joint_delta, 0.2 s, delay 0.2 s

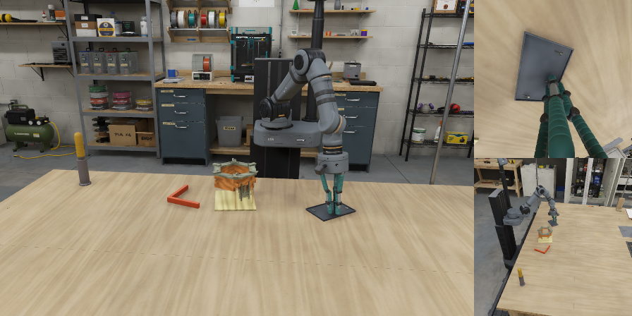R joints 5 -37 38 114 -5 20 -158, 551 203 21, 15 10 -98, -9 99 9, 14. Torso joints 679. Base. Camera 1678 -31 595, -94 -9 -33, -10 100 0

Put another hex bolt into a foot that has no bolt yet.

R501500506499501494501500 B500500500
